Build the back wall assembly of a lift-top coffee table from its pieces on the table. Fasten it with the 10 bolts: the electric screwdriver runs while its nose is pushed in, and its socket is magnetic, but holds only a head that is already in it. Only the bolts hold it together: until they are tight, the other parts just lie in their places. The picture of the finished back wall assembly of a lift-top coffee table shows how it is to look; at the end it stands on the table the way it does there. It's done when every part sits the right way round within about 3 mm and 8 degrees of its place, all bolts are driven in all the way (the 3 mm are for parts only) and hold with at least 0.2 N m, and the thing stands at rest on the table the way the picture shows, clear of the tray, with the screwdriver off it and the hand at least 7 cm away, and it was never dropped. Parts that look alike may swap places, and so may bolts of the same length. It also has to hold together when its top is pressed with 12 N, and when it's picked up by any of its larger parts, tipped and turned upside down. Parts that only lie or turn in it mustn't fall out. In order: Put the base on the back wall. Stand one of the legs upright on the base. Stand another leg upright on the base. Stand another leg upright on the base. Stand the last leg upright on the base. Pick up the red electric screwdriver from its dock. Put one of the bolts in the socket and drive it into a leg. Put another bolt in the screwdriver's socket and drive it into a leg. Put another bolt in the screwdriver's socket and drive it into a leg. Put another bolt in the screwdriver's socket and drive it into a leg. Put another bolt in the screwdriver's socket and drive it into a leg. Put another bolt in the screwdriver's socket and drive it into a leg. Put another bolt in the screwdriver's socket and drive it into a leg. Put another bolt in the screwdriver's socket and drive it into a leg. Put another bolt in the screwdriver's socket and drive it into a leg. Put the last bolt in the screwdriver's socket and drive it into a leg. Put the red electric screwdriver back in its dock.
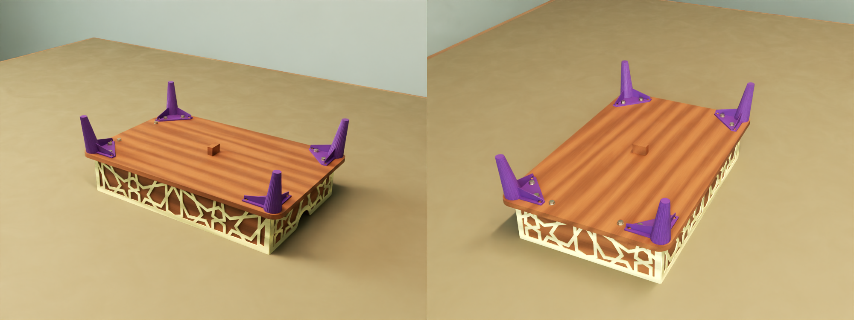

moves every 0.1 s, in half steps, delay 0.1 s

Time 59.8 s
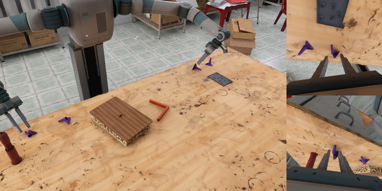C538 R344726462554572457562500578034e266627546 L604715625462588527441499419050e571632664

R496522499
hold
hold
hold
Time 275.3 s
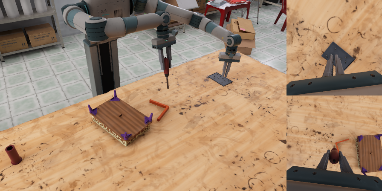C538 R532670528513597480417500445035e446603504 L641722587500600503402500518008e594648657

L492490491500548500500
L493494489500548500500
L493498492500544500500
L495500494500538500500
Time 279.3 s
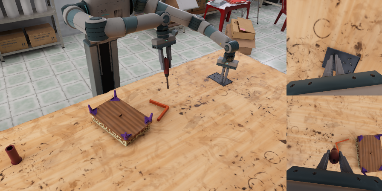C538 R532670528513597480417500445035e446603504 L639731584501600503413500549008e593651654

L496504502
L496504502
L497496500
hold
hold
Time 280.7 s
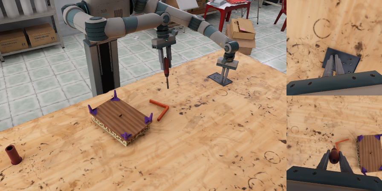C538 R532670528513597480417500445035e446603504 L639732584501600503413500549008e593651654

hold
hold
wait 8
R504498505 L497488500
R521502519 L494464501
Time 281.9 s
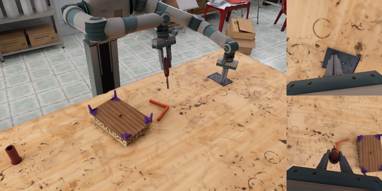C538 R532670528513597480417500445035e446603504 L639732584502600503413500549002e593651654

R535512527 L484444495498500503500
R535528527 L462436481490504513500
R524536518 L436446465483508522500
R510530510 L412462450478512531500
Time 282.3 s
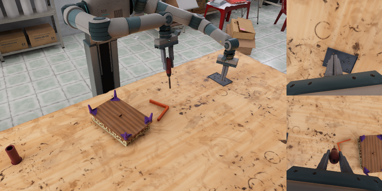C538 R536672531513597480417500445035e451604507 L638726583501600502413499549002e594649656

L399476442473514538500
L392486437469516540500
L389490437468516541500
L392490437467516540500
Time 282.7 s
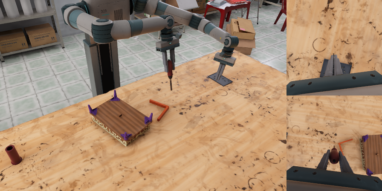C538 R538676532513597480417500445035e452607508 L624721575483598490417491555002e594650657

L391490435465514539500
L392488434465514539500
L390488433463514537500
L392486434463514537500
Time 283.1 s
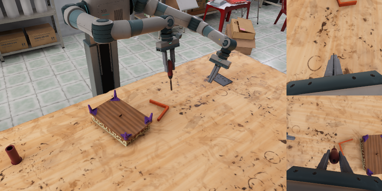C538 R538676532513597480417500445035e453607508 L608720565463590476424486564002e592655657

L392484437462514536500
L391482438462512536500
L391480438460512535500
L391480438460510535500
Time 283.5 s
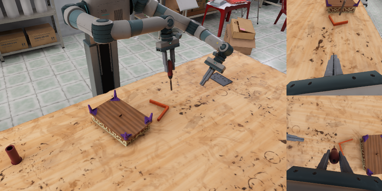C538 R538676532513597480417500445035e453607508 L592719555445575464432485572002e589662655

L392480437460510535500
L394482438460508535500
L395484439459508534500
L396484442457506535500
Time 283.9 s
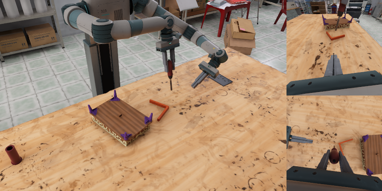C538 R538676532513597480417500445035e453607508 L576716546431555454439489578002e584671653

L399482444459506534500
L404484444460504532500
L412490447466504527500
L418504449477502517500
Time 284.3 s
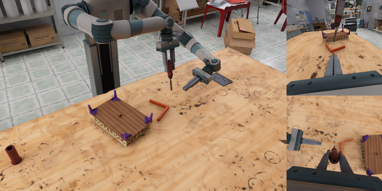C538 R538676532513597480417500445035e453607508 L561714537421531447443496582002e576682649

L426512452
L433520459
L445520467
L463514479
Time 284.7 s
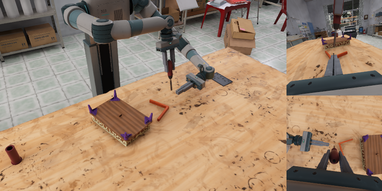C538 R538676532513597480417500445035e453607508 L550715529419519445444500583002e569689643

L479508488
hold
hold
hold
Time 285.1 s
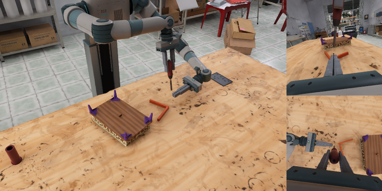C538 R538676532513597480417500445035e453607508 L546718526419519445444500583002e567691641

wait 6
R499498502
R505506504
R514518508
R517526511
R517528511
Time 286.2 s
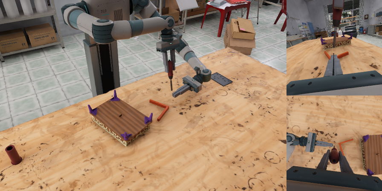C538 R539677532513597480417500445035e454607508 L546718526419519445444500583002e567691641

R509522507
hold
hold
R497498500
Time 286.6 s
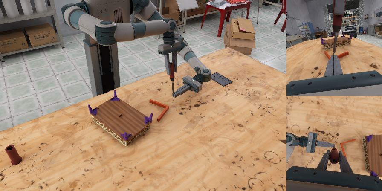C538 R541681533513597480417500445035e456610510 L546718526419519445444500583002e567691641

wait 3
R497498500
R497500500
R497502500
R497504500 L497496500
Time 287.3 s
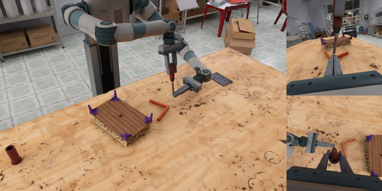C538 R541682533513597480417500445035e456610510 L546718526419519445444500583002e567691641

R497504500
R497496500
hold
hold
